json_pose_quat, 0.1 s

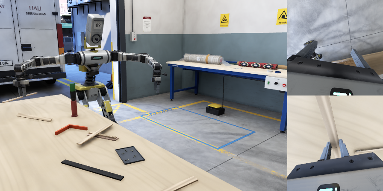R 85 -635 871, 0 -1 -100, 85 52 -1, 26. L 533 343 847, 1 -1 -100, 87 -49 1, 110. Base. Camera 2068 -1007 1306, -76 60 -24, 62 79 -1
{"right": {"position": [0.085, -0.635, 0.871], "rotation": [0.001, 0.488, 0.873, -0.004], "gripper": 0.026}, "left": {"position": [0.533, 0.343, 0.847], "rotation": [0.004, 0.864, 0.504, 0.001], "gripper": 0.110}, "base": [0.000, 0.000, 0.000]}

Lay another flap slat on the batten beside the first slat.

{"right": {"position": [0.116, -0.608, 0.887], "rotation": [0.001, 0.370, 0.929, -0.004], "gripper": 0.016}}
